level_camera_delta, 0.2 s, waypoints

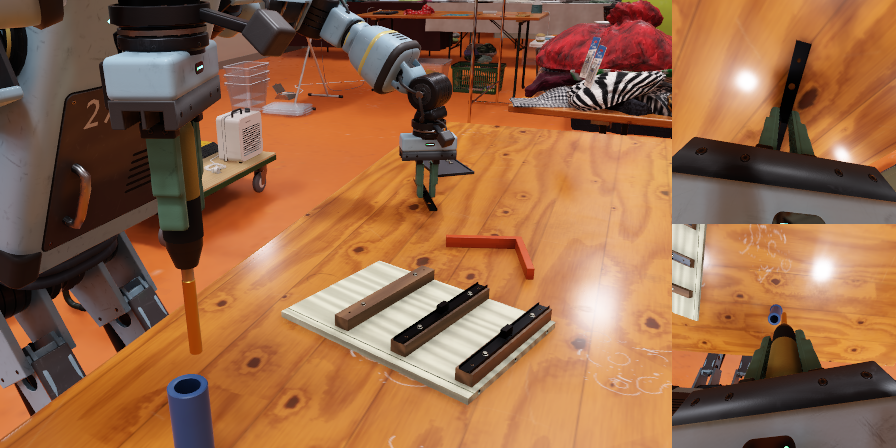R -124 174 484, 0 100 0, -10 0 -100, 32. L 182 445 1299, 0 100 0, -100 0 -5, 15. Base. Camera 471, -1 37 93, 100 2 0

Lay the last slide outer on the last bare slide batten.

R500499500500500500468 L497468494500502500485
